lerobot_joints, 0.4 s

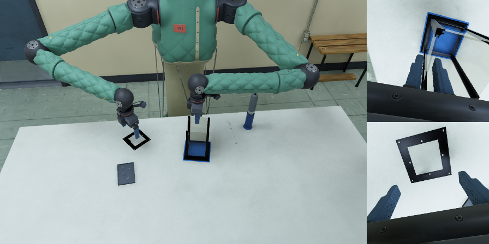R joints 70 69 -87 128 75 -82 -68, 572 -325 88, -1 0 -100, 79 61 0, 100. L joints 76 31 -83 119 -101 97 -14, 613 -3 174, 0 2 -100, 98 -19 0, 18. Torso joints 666. Base. Camera 1534 -140 1114, -69 5 -72, 8 100 -1
{"right_j1.pos": 70.2, "right_j2.pos": 68.8, "right_j3.pos": -87.1, "right_j4.pos": 127.9, "right_j5.pos": 74.6, "right_j6.pos": -81.9, "right_j7.pos": -67.7, "right_grip.pos": 91, "left_j1.pos": 76.0, "left_j2.pos": 31.1, "left_j3.pos": -82.7, "left_j4.pos": 119.1, "left_j5.pos": -100.7, "left_j6.pos": 96.8, "left_j7.pos": -14.2, "left_grip.pos": 16, "t1.pos": 666.3, "forward.pos": 0.0, "left.pos": 0.0, "turn_left.pos": 0.0}

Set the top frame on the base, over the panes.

{"right_j1.pos": 68.6, "right_j2.pos": 68.8, "right_j3.pos": -86.3, "right_j4.pos": 127.8, "right_j5.pos": 73.4, "right_j6.pos": -82.0, "right_j7.pos": -52.6, "right_grip.pos": 68, "left_j1.pos": 80.7, "left_j2.pos": 31.7, "left_j3.pos": -78.3, "left_j4.pos": 120.8, "left_j5.pos": -93.6, "left_j6.pos": 100.9, "left_j7.pos": -14.6, "left_grip.pos": 23, "t1.pos": 666.3, "forward.pos": 0.0, "left.pos": 0.0, "turn_left.pos": 0.0}
